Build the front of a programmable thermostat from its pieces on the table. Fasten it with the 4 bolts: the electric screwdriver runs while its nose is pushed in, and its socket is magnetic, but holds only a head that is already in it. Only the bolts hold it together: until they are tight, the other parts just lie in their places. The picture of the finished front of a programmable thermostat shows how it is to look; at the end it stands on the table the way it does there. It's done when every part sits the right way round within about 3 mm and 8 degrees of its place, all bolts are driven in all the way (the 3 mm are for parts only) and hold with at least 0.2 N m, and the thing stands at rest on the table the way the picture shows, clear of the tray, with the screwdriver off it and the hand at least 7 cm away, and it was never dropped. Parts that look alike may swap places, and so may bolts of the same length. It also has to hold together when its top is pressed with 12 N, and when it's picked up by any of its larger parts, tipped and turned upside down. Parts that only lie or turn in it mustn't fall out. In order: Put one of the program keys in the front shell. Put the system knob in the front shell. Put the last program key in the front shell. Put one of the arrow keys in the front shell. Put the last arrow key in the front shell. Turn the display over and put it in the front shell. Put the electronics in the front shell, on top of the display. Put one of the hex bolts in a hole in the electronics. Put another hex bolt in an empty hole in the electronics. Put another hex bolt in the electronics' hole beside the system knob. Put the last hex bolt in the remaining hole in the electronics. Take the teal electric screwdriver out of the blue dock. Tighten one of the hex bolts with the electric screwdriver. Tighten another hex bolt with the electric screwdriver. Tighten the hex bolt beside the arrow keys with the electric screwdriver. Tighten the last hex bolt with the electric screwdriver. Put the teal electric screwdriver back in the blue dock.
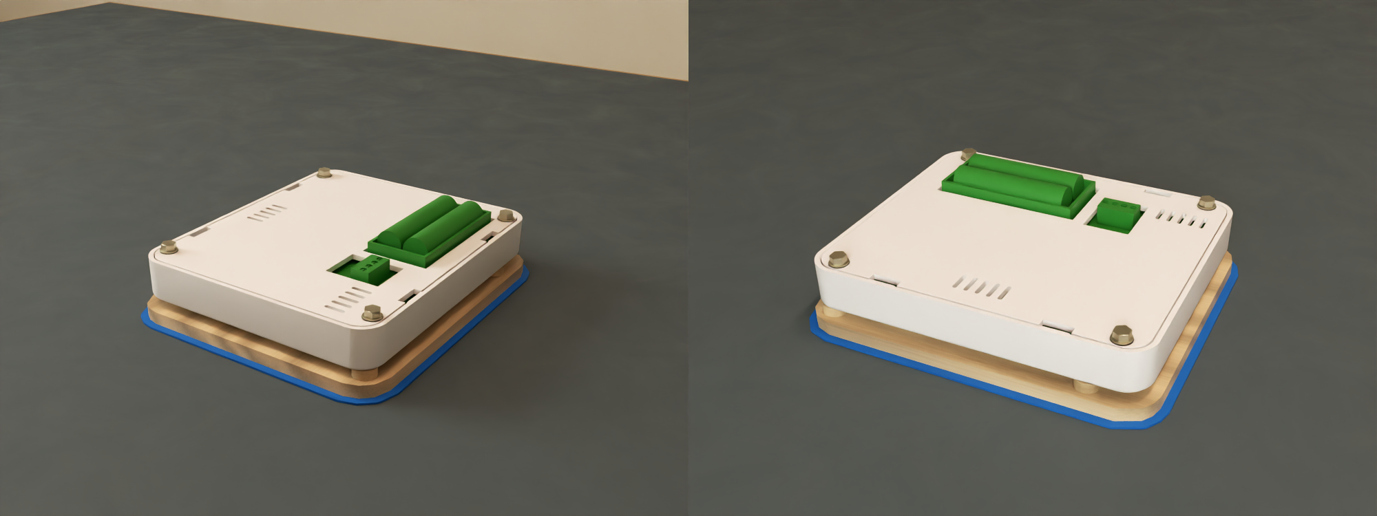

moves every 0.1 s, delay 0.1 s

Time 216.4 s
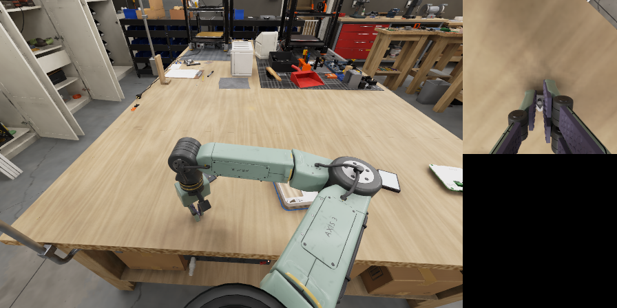C541 R472636334499600500417500444008e561579315

hold
hold
hold
hold
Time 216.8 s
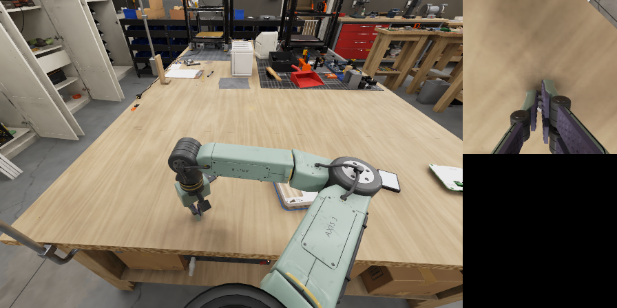C541 R472636334500600500417500444004e561579315

hold
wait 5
R500502500
R500493500
R501481500
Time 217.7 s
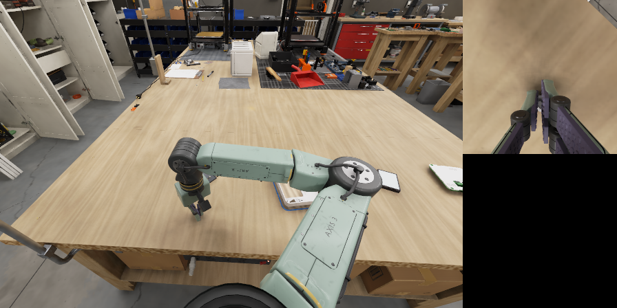C541 R472636334500600500417500444003e561579315

R506470502500506500500
R513465503500515500500
R523474504500525500500
R531488504500534500500
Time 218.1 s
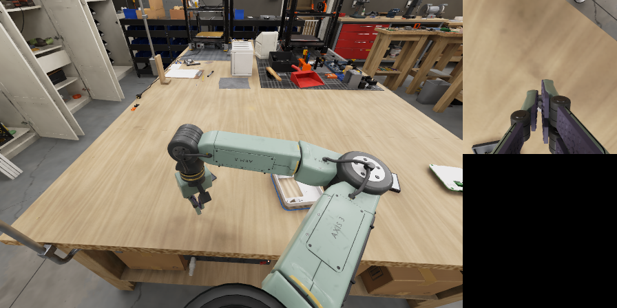C541 R475625334499600500412500452003e563573313

R535497504499539500500
R534499504499539500500
R534499505500539500500
R535499506500539499500
